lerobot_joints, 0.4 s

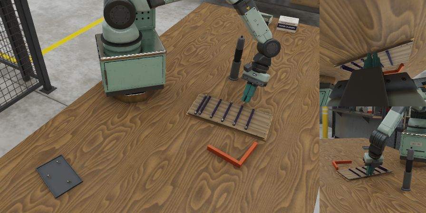R joints -84 70 -19 75 -1 52 -49, 224 443 43, 24 -35 -91, 83 56 0, 6. Camera 1068 -148 809, -74 19 -65, 24 97 1
{"j1.pos": -84.0, "j2.pos": 69.8, "j3.pos": -19.3, "j4.pos": 75.4, "j5.pos": -1.1, "j6.pos": 52.4, "j7.pos": -48.9, "grip.pos": 6}

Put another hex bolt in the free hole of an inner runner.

{"j1.pos": -83.5, "j2.pos": 69.6, "j3.pos": -19.2, "j4.pos": 76.7, "j5.pos": -1.3, "j6.pos": 51.1, "j7.pos": -49.3, "grip.pos": 0}
